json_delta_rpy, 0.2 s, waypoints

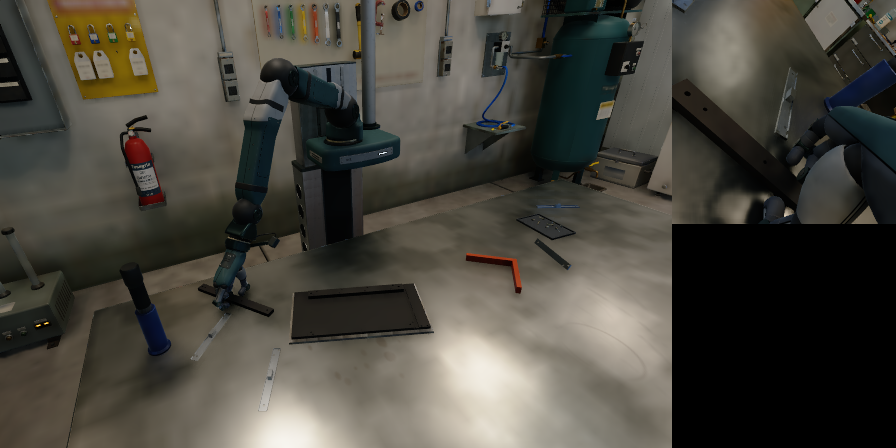R 420 -502 -4, -2 -1 -100, 59 -81 0, 23, tips 17 21 106, 16 74 108, 6 44 74. Base. Camera 1212 -543 600, -81 35 -47, 42 91 -5

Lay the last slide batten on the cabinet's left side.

{"arm": {"position": {"x": 0.5, "y": 1.1, "z": -2.7}, "rotation": {"roll": 0.1, "pitch": 0.1, "yaw": 0.0}, "grip": 0.21, "thumb": {"thumb_x": 0.0, "thumb_y": 3.0, "thumb_z": 0.0}, "index": {"index_x": 0.1, "index_y": -3.3, "index_z": 0.5}, "middle": {"middle_x": 0.0, "middle_y": 0.0, "middle_z": 0.1}}}
